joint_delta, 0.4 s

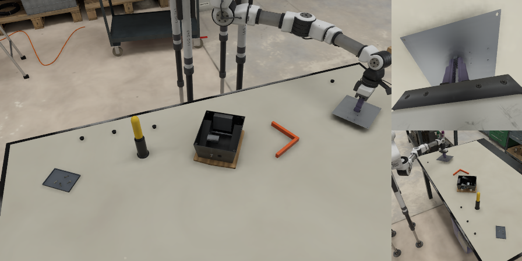R joints -59 87 88 44 87 88 162, 809 396 32, 7 -10 -99, 54 -83 12, 8. Torso joints 556. Base. Camera 1576 -527 954, -67 18 -72, 29 95 -4

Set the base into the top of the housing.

R499514522501475493500492 T550 B500500500
